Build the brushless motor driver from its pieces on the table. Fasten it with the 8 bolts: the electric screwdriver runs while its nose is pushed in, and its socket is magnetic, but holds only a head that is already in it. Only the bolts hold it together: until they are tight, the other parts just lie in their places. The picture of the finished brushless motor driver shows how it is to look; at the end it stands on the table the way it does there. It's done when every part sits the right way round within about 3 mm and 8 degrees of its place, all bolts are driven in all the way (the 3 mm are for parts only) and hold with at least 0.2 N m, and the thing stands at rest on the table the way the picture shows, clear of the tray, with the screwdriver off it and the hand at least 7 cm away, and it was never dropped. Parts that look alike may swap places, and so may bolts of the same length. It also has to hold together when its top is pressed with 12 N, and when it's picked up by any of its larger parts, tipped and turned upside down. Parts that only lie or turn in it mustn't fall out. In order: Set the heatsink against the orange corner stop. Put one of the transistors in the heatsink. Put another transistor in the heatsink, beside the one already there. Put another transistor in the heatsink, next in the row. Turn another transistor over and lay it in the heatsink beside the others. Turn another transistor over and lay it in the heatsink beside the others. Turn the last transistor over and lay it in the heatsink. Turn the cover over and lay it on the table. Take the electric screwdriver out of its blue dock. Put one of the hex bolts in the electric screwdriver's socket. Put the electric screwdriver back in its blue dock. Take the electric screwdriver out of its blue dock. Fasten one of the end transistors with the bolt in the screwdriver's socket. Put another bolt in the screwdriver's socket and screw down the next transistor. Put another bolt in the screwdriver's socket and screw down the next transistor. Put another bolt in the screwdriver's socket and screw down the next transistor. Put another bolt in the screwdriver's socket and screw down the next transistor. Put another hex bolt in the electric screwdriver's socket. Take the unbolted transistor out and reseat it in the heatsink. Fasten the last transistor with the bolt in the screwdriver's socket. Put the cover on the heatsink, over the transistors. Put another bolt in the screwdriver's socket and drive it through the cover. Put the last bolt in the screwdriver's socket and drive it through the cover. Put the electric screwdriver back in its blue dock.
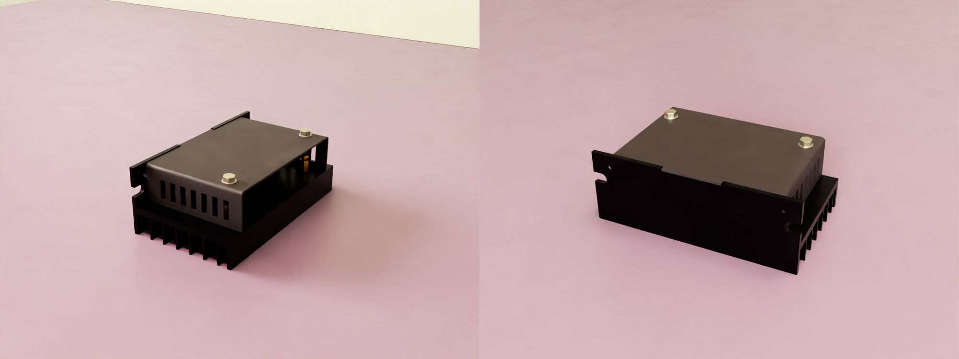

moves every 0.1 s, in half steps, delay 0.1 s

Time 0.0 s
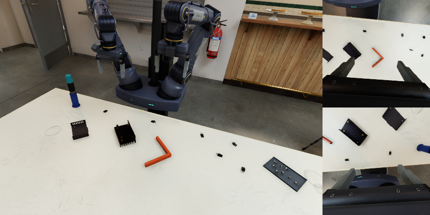C535 R446598454500600500406500533110e420530527 L516579425500600500594500467110e561531488

R501498502 L501498502
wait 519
R500502500500500500490 L501502502
R504510493500496500500 L510510497
R510522483500490500500 L522522490
R516540468500480500500 L542544480
R522556454498472501500 L559562473
